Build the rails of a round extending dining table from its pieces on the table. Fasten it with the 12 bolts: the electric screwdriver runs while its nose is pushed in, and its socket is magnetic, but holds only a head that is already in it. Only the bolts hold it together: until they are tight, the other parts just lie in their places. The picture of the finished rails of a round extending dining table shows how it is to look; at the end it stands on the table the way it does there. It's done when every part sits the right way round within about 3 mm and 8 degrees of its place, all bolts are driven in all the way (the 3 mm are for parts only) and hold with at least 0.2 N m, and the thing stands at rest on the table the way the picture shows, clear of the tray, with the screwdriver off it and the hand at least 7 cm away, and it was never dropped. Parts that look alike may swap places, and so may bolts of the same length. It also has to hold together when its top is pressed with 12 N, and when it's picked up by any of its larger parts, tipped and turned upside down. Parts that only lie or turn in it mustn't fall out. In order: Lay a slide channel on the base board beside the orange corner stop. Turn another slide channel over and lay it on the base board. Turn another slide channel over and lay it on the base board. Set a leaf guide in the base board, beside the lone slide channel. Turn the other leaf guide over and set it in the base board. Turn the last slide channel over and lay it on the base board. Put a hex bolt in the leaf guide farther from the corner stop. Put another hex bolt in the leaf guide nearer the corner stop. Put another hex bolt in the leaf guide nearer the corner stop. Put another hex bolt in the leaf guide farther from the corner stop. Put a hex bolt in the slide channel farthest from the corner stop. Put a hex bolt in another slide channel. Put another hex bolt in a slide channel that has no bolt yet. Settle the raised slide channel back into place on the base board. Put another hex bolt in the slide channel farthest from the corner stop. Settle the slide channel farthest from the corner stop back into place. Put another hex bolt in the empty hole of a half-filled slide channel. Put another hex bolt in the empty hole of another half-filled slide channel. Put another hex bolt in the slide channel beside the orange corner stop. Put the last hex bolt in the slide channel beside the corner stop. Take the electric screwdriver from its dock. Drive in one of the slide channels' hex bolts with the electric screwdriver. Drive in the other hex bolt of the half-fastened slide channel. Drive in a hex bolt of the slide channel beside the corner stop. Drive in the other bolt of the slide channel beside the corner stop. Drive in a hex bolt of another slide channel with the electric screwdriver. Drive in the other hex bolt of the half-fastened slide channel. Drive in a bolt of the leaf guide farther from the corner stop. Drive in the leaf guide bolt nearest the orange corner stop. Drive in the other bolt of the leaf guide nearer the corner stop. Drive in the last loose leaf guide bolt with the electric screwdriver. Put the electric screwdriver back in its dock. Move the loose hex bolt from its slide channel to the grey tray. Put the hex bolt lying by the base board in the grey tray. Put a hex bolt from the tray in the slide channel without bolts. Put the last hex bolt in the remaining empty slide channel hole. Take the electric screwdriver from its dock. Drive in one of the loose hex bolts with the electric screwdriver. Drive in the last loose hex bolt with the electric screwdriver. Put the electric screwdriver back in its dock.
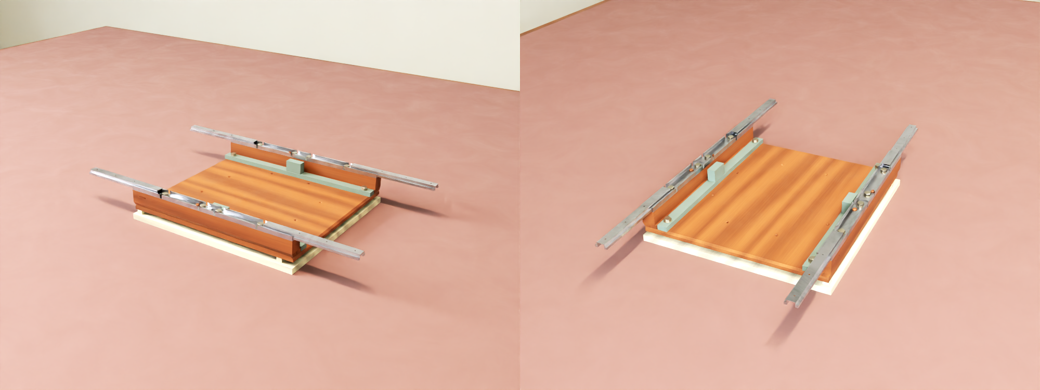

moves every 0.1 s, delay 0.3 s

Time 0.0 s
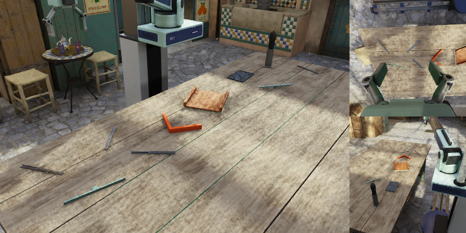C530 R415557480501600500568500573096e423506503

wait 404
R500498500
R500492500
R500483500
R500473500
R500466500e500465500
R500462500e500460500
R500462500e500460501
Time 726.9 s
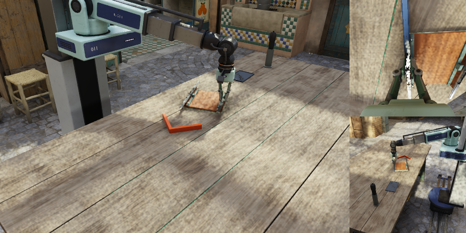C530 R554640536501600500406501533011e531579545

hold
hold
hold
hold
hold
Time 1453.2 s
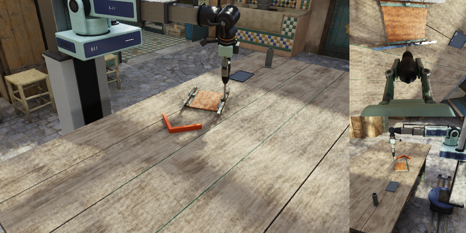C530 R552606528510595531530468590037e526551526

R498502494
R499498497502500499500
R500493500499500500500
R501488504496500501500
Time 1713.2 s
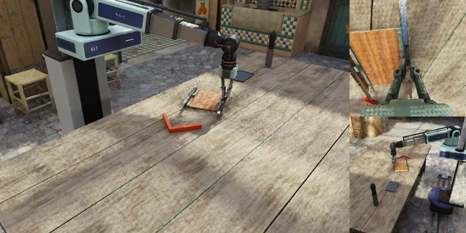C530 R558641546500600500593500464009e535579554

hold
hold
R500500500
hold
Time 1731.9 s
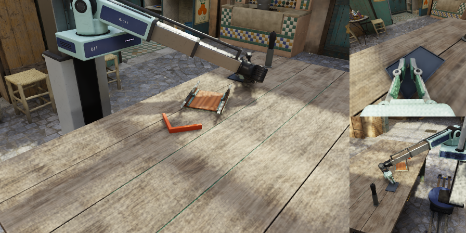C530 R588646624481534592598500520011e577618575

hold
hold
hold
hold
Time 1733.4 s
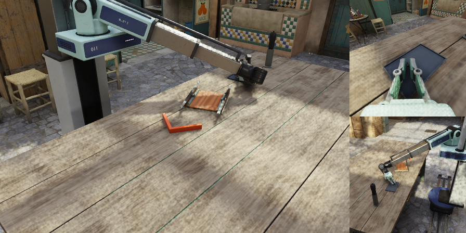C530 R588649624481534592598500520006e577620575

hold
hold
hold
hold
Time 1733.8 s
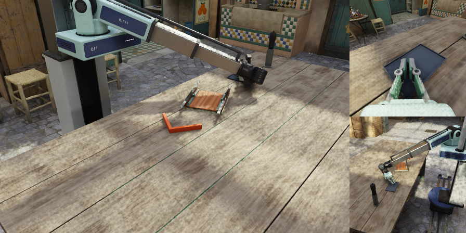C530 R588649624481534592598500520005e577620575

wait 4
R500494500
R500484500
R499469498498498500500
R498455496496495499500
R496453492492491498500
R494464488489487497500
R493479485486485496500
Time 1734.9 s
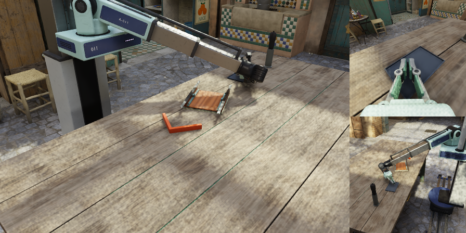C530 R588645624481535592598500521005e577616575

R493491483485483495500
R493497483485482494500
R493500482485482493500
R493501482486482492500
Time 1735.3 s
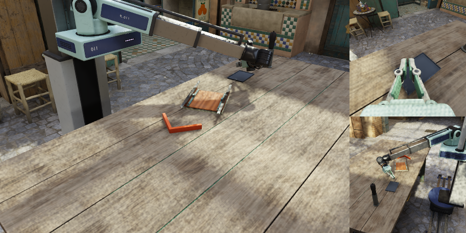C530 R587632620471545584595500533005e580600575

R493501482486483491500
R493501483486482491500
R493501483487482490500
R493501483487482489500
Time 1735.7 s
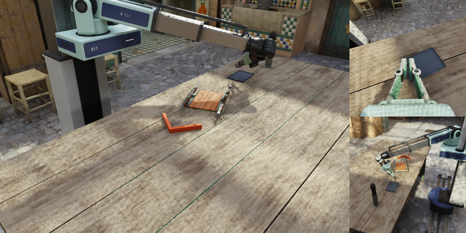C530 R584631615460561568586500551005e584591578

R493501483488482489500
R494501482488483488500
R494501483489483488500
R494500483490483487500
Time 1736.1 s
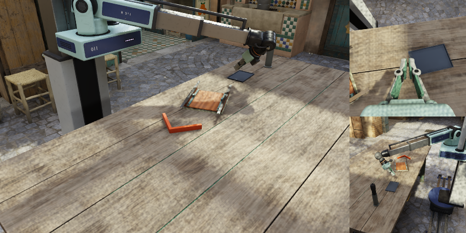C530 R582632609456575549574500567005e583585583

R494500483490482487500
R494500483491482486500
R494501483491482486500
R494501483492482485500
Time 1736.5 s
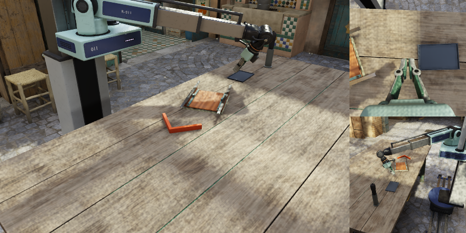C530 R580632603459586531560500580005e579579587

R495500483493482485500
R495500483495482485500
R494500482496481486500
R493500481496480487500
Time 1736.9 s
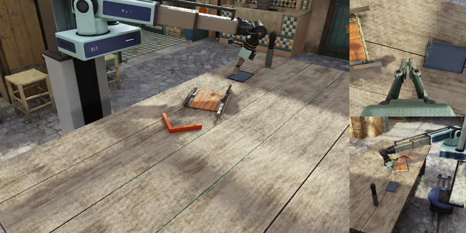C530 R578632597469594514542500591005e572575591

R493500481497480488500
R493500481498479489500
R493500480499478490500
R492500480500477492500
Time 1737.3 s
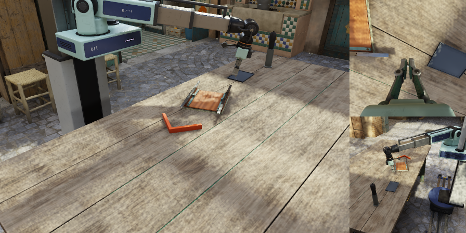C530 R576633592483598504522500598005e562573591

R492500479500477493500
R492500479500477495500
R492500479500477496500
R492500479501476498500
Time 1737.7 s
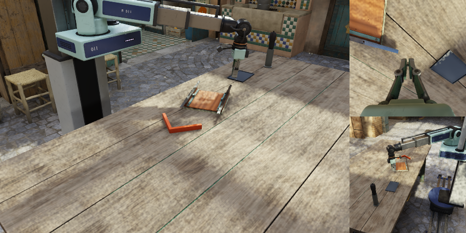C530 R574632585494600500497500600005e553572587

R491500479501476499500
R491500478500476500500
R491500478500476500500
R491500479500476500500
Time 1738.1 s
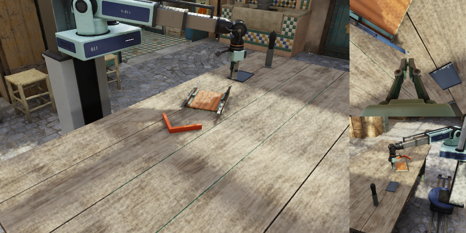C530 R571633578500600499471500596005e547572582

R490500478500476500500
R490500479500476500500
R490500479499476500500
R491500478499477500500
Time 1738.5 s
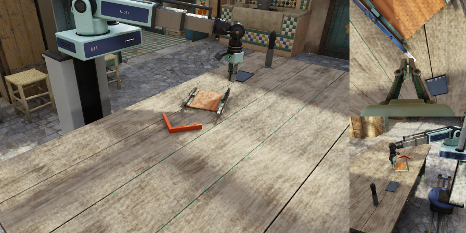C530 R568632571500600500446500584005e544572575

R491500478500477500500
R492500479500477500500
R492500480500478500500
R493500483500481500500
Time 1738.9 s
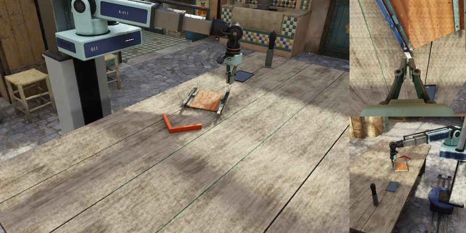C530 R565633564500600500425500566005e541572570

R494500485500484500500
R495501489500487501500
R497503492500491501500
R498503495499494500500
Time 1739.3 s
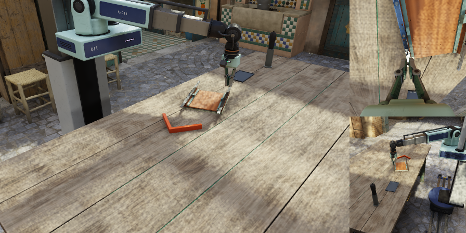C530 R562632557501600500411501545005e538572564

hold
R499501499500499500500
hold
hold
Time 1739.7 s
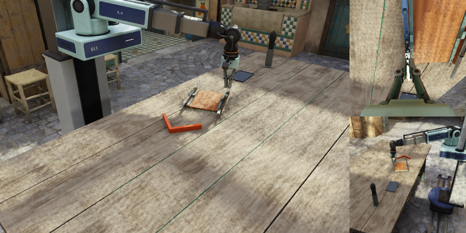C530 R561633554500600500406500534005e538572561

hold
hold
hold
hold
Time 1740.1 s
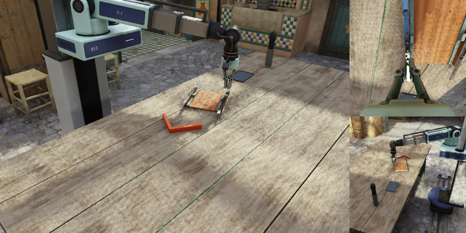C530 R561633554500600500406500533005e537573561

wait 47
R500502500
R500506500
R500510500
R501512500
R501510500
hold
R500502500
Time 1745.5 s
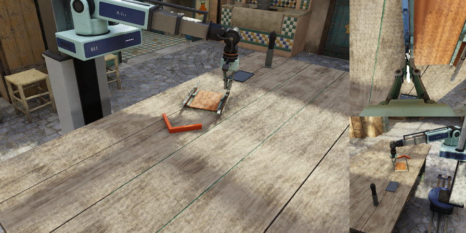C530 R561636554500600500406500533005e537575561

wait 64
R500501500
R500502500
R500503500
R500503501
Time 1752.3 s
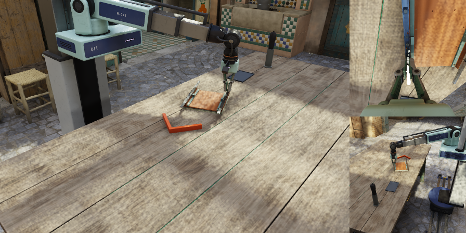C530 R561637554500600500406500533005e538576561

hold
hold
R500501500
hold
